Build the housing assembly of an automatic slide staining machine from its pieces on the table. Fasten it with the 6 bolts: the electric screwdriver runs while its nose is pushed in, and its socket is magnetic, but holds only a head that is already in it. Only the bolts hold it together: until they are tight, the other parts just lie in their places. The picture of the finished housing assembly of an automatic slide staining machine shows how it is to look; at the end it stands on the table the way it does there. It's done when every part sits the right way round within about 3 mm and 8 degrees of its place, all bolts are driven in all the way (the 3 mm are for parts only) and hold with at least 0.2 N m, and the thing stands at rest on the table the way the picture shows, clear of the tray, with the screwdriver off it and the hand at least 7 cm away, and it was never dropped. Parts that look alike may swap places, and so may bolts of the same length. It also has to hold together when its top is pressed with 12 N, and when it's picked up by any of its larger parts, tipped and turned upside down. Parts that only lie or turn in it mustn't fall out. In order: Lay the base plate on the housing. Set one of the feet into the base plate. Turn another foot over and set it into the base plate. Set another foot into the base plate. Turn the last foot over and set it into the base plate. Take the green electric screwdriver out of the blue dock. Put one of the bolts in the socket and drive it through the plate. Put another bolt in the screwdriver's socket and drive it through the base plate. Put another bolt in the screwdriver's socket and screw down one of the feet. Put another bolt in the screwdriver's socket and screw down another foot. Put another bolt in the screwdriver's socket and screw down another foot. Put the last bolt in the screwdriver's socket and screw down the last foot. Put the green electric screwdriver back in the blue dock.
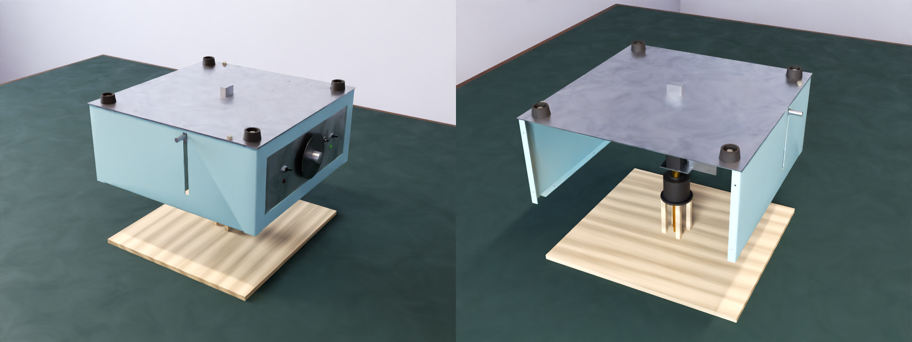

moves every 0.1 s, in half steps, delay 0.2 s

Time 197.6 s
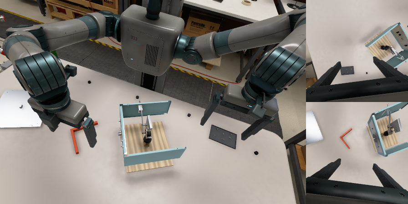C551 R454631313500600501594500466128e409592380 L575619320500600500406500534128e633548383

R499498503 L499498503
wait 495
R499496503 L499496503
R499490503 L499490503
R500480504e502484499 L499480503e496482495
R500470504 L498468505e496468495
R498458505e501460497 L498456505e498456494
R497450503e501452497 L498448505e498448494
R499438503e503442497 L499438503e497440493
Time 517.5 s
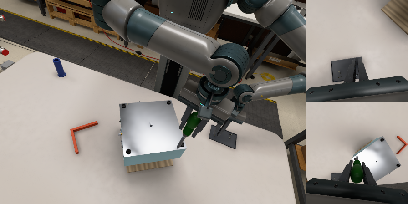C551 R545619318500600501418500557035e480553373 L611692357489597476408499539010e694589381

hold
hold
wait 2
R500500500
R501500497
hold
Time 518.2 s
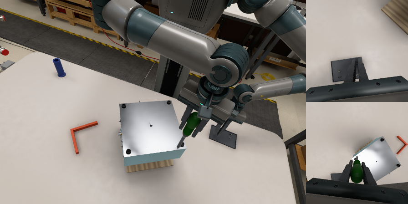C551 R545619318500600501418500557035e480553373 L611692357489597476408499539010e694589381

R499496503
R499494507
R497496508
R498500505
R497502503
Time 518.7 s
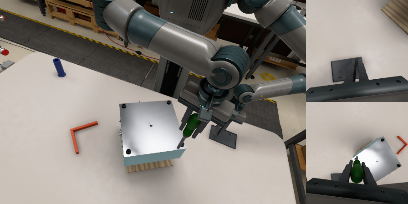C551 R545619317500600501418500557035e480553373 L611692357489597476408499539010e694589381

R499504503
R499502503
hold
hold
hold
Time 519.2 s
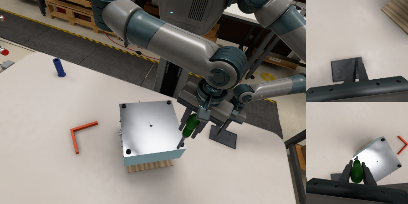C551 R545620318501600501418500557035e480554373 L611692357489597476408499539010e694589382

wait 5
R499498503
R499502503
R499506503
hold
R499508503
hold
R497508503
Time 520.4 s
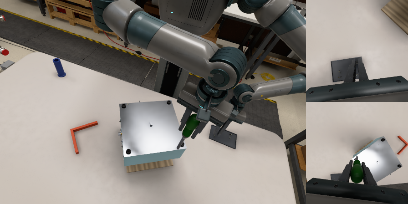C551 R545621318501600500418500557035e480554373 L611692357489597476408499539010e694589381

hold
R497508503
R499508503
hold
R499508503
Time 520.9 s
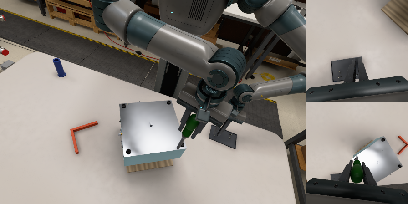C551 R545621318501600501418500557035e480554373 L611692357489597476408499539010e694589381

hold
hold
R499508503
hold
R499510503
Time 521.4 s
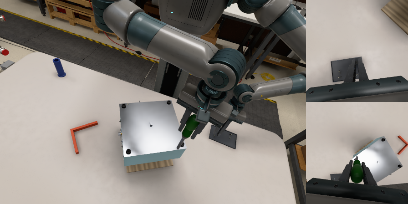C551 R545621317501600501418500557035e480555373 L611692357489597476408499539010e694589381

hold
hold
hold
hold
hold
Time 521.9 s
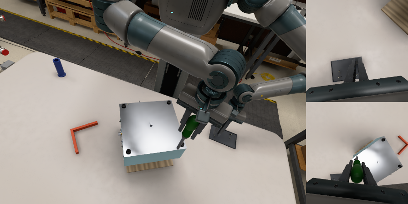C551 R545622317500600501418500557035e480555373 L611692357489597476408499539010e694589381

R497508503
hold
R497510503
hold
hold
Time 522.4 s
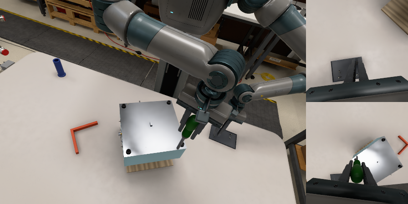C551 R545622317501600501418500557035e480555373 L611692357489597476408499539010e694589381

hold
hold
R499510503
hold
hold
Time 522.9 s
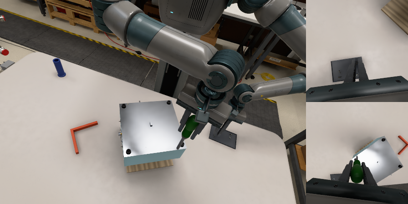C551 R545622317501600501418500557035e480555373 L611692357489597476408499539010e694589381

hold
hold
hold
R499510503
hold
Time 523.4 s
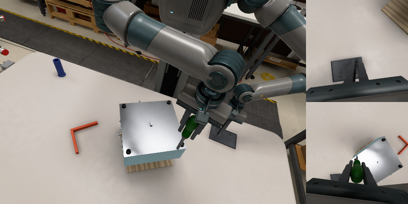C551 R545622317501600501418500557035e480555373 L611692357489597476408499539010e694589381

hold
hold
hold
R498510505
hold
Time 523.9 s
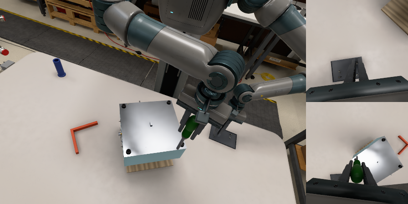C551 R545622317501600501417500556035e480555373 L611692357489597476408499539010e694589381

hold
R499510503
hold
hold
hold
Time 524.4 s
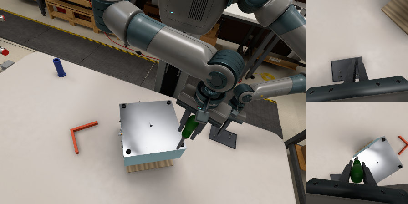C551 R545622318501600500417500556035e480555373 L611692357489597476408499539010e694589381

hold
hold
Re502492499
hold
hold
